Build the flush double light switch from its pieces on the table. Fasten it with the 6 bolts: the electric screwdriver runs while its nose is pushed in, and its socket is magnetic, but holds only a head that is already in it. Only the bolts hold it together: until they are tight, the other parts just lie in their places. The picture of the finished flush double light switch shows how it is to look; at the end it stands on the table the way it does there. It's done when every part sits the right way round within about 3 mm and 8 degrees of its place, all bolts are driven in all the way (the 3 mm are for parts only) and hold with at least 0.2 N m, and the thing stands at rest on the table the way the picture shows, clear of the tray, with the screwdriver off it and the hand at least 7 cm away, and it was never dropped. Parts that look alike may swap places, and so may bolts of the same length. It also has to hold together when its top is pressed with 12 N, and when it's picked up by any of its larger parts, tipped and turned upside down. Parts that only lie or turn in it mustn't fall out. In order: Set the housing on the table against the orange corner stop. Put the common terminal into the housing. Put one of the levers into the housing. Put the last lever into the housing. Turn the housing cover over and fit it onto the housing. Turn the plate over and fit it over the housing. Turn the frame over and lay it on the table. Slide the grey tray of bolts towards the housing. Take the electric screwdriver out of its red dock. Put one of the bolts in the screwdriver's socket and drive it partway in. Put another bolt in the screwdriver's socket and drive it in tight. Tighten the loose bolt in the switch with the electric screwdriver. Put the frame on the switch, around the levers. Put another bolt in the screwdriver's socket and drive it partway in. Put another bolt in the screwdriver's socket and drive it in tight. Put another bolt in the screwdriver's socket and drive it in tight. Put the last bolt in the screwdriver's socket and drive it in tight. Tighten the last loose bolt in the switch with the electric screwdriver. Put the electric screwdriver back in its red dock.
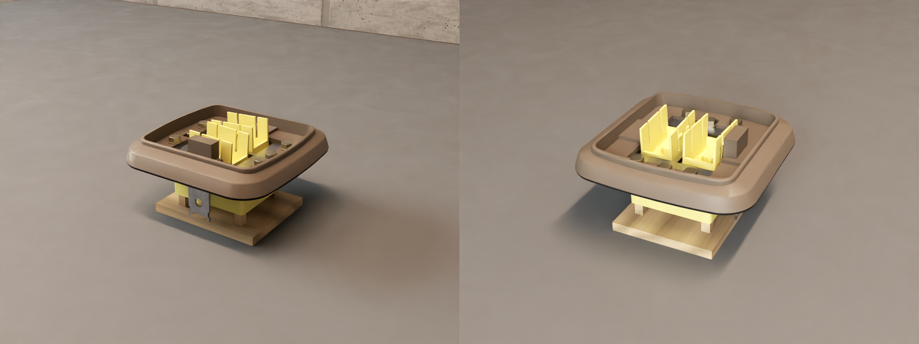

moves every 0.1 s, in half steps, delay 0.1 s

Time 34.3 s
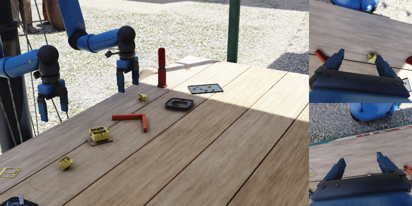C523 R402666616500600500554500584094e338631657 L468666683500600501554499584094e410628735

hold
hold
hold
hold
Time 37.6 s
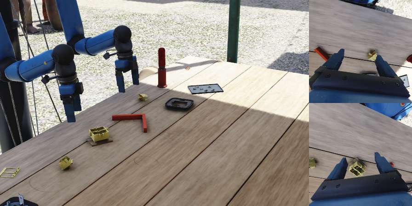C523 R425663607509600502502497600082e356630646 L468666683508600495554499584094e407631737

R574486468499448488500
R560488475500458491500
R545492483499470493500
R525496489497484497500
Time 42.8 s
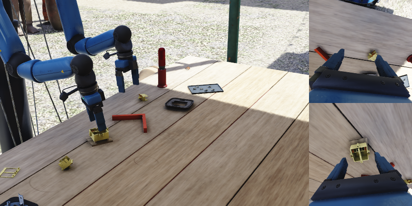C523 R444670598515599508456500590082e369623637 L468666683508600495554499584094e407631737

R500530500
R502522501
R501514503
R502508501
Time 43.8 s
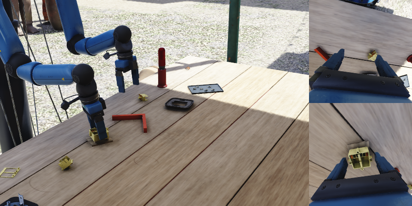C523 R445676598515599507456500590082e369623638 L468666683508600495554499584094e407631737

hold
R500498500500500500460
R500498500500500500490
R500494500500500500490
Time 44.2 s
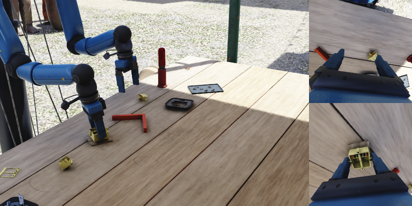C523 R445676598515599507456500590065e369623638 L468666683508600495554499584094e407631737

R500488500500500500490
R499474502
R499460502
R499458502
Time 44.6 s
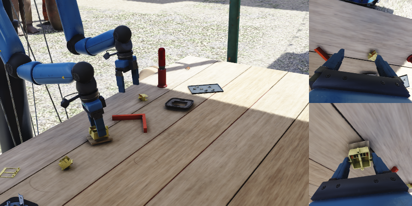C523 R445672598515599507456500590065e369623637 L468666683508600495554499584094e407631737

R500462500
R500474500
R498486499
hold
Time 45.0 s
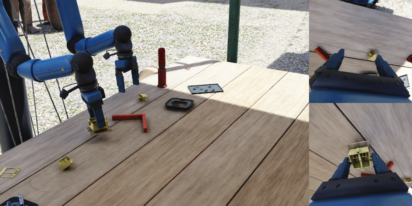C523 R445665599515599507456500590065e370623637 L468666683508600495554499584094e407631737

R500498500
hold
hold
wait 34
R504498502500506500500
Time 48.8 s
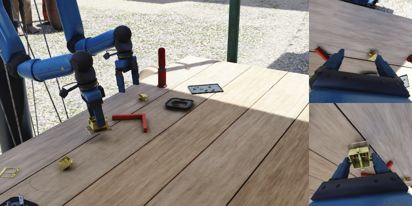C523 R445665598515599507456500590065e370623637 L468666683508600495554499584094e407631737

R508496506500512500500
R516492514500524500500
R521490521500538500500
R526490525500548500500
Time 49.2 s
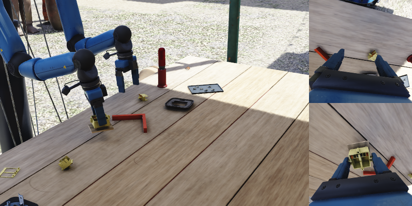C523 R448664601516599504474500597065e371623638 L468666683508600496554499584094e407631737

R530490531500554500500
R531490532501558498500
R530492529501558498500
R530496529500558500500
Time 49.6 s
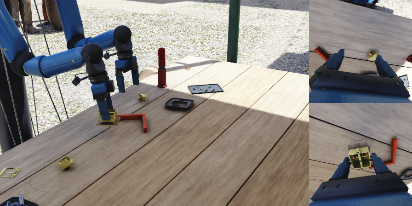C523 R454662607518598498512500599065e373623641 L468666683508600495554499584094e407631737

R530498531500558500500
R530500531500558500500
R529500533502558501500
R531502534503558499500
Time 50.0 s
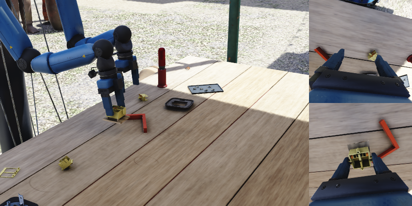C523 R460662614515598490554500584065e377621645 L468666683508600496554499584094e407631737

R529508533501558498500
R529508533500558500500
R529510533500558500500
R530512531500558500500
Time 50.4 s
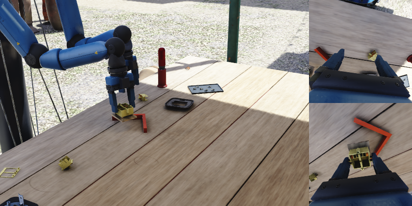C523 R467663622509598485585500553065e384618648 L468666683508600496554499584094e407631737

R528516530500558500500
R523514526501550498500
R519512522501538498500
R510508516500524500500
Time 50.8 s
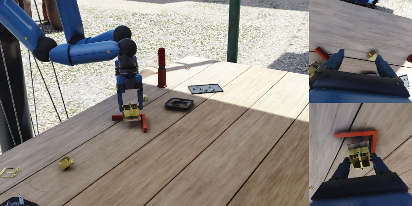C523 R473667628503598482599499515065e392612651 L468666683508600495554499584094e407631737

R506504507500512500500
hold
R500498500500502500500
hold
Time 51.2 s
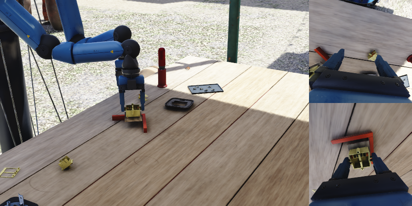C523 R474668630501598482600500506065e394610651 L468666683508600495554499584094e407631737

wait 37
R500500500
R499502502
R499504502
R497510501
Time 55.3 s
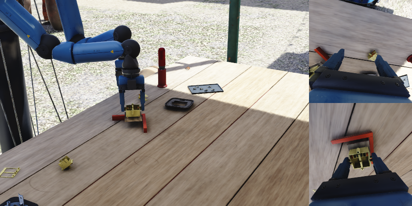C523 R474668630501598482600500506065e394610651 L468666683508600495554499584094e407631737

R497516501
R497522501500498500500
R499524502
R499524502
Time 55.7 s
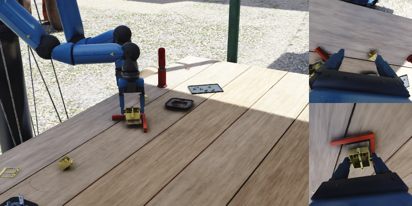C523 R474672630501598482600500507065e394610651 L468666683508600495554499584094e407631737

R500520500
R500512500
R500504500
hold
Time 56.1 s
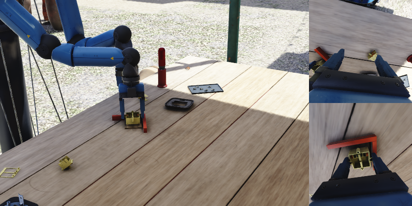C523 R474676630501598482600500507065e395610651 L468666683508600495554499584094e407631737

hold
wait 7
R500504500500500500514
R500504500500500500513
hold
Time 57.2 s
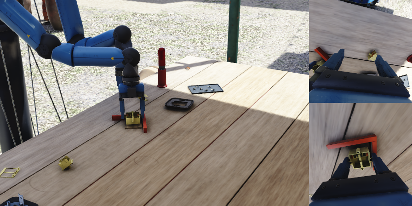C523 R474676630501598482600500507072e395609651 L468666683508600495554499584094e407631737

hold
R500496500
R499490502
R498482504 L498498499
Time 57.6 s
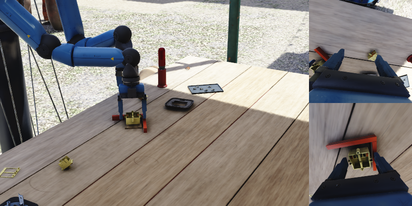C523 R474676630501598482600500507078e394610651 L468666683508600495554499584094e407631737

R499470506
R498462508
R499464506
R500474504
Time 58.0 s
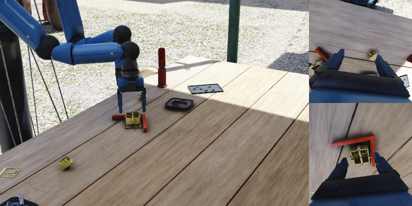C523 R474670631502598482600500507078e394610652 L468666683508600495554499584094e407631737

R499484502
R499494502
hold
hold
hold
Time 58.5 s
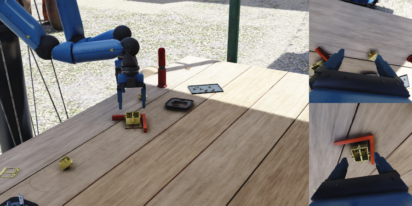C523 R474667632501598482600500507078e394611652 L468666683508600495554499584094e407631737

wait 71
L500500504500500500466
L498500514
L496498529
L494500552498500499500
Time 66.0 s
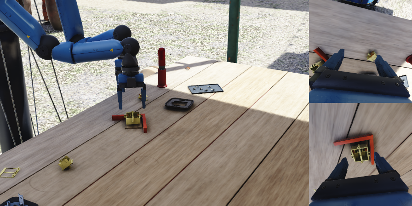C523 R474667632501598482600500507078e394610652 L468666686508600495554500584090e405632739

L492500575
L495500592501500498500
L500500601501500498500
L505500604
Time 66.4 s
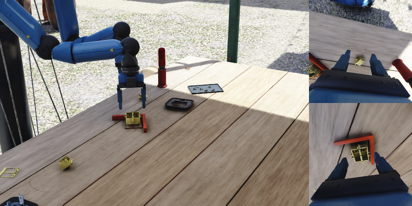C523 R474667632501598482600500507078e394610652 L467666703509599494554500584060e399633746

L511500604501500498500
L516502604501500498500
L521500602
L529500599501500498500
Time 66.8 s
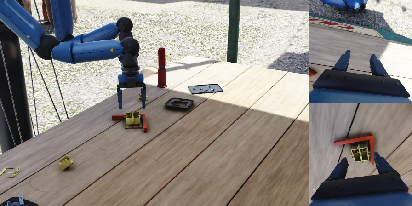C523 R474667632501598482600500507078e394610652 L469666726510599493554500584060e391633751

L536500598501500498500
L543500597501500498500
L553500595
L561500588501500498500
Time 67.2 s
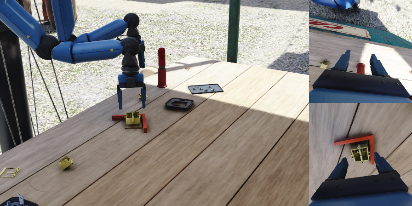C523 R474667632501598482600500507078e394610652 L478666747511599492554501584060e394633751

L566500581
L570500577501500498500
L575498572
L581498568501500498500
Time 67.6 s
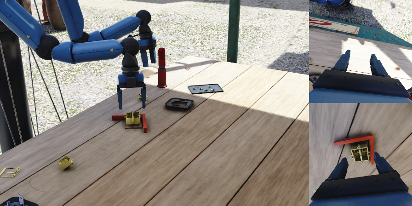C523 R474667632501598482600500507078e394611652 L492667765511599492554501584060e408632754

L588498563
L593500556501498498500
L596500551499498497500
L596500549
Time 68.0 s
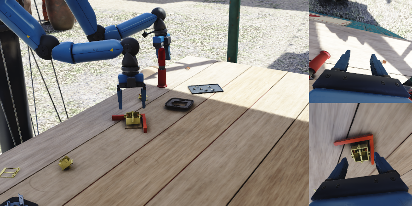C523 R474667632501598482600500507078e394611652 L511667778512599491554501584060e426626761

L600498546
L600496537502500496500
L595494528
L580494522
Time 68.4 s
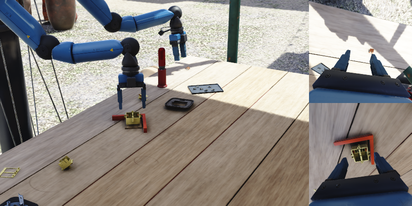C523 R474667632501598482600500507078e394611652 L532667788513599491554501584060e446614768

L559494514499500497500
L534494507
L516496503
L506496501
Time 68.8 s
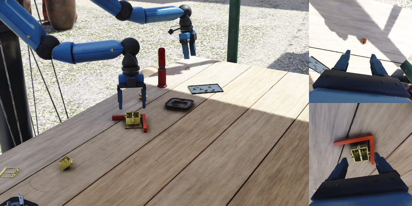C523 R474667632501598482600500507078e394610652 L543666791514599490554501584060e459600773

hold
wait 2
L500500500
hold
hold
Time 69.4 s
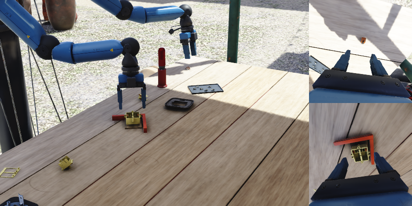C523 R474667632501598482600500507078e394610652 L543666791514599490554500584060e459600773

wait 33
B500502500
B500510500
B500522500
B500532500
B500535500
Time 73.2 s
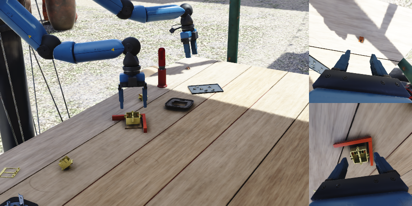C523 R476667636502598483600499507078e398610659 L546665795515599491554500584060e464600780

B500532500
B499522500
hold
hold
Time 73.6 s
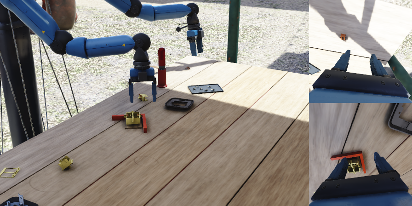C523 R484667649501598482600500507078e403610668 L554667808514599490554501584060e469600788

hold
hold
hold
hold
